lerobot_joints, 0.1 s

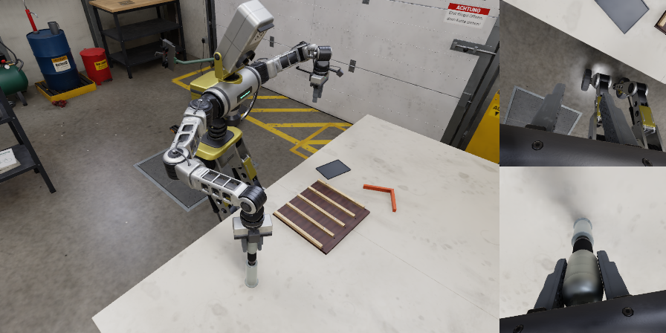R joints 84 69 -80 68 -93 93 -130, 462 -519 197, -1 1 -100, 78 63 0, 35. L joints 107 72 -82 123 -72 107 54, 331 290 320, 0 1 -100, 1 -100 -1, 44. Torso joints 408. Base. Camera 769 -1037 1011, -40 66 -63, 85 52 0
{"right_j1.pos": 84.0, "right_j2.pos": 68.8, "right_j3.pos": -79.9, "right_j4.pos": 67.6, "right_j5.pos": -93.2, "right_j6.pos": 93.5, "right_j7.pos": -130.4, "right_grip.pos": 32, "left_j1.pos": 107.0, "left_j2.pos": 72.0, "left_j3.pos": -81.8, "left_j4.pos": 123.0, "left_j5.pos": -71.8, "left_j6.pos": 107.3, "left_j7.pos": 54.3, "left_grip.pos": 40, "t1.pos": 407.8, "forward.pos": 0.0, "left.pos": 0.0, "turn_left.pos": 0.0}

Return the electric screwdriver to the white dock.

{"right_j1.pos": 82.8, "right_j2.pos": 68.8, "right_j3.pos": -80.1, "right_j4.pos": 67.7, "right_j5.pos": -93.2, "right_j6.pos": 92.1, "right_j7.pos": -130.3, "right_grip.pos": 23, "left_j1.pos": 107.0, "left_j2.pos": 72.1, "left_j3.pos": -81.8, "left_j4.pos": 123.1, "left_j5.pos": -71.8, "left_j6.pos": 107.2, "left_j7.pos": 54.3, "left_grip.pos": 40, "t1.pos": 407.9, "forward.pos": 0.0, "left.pos": 0.0, "turn_left.pos": 0.0}
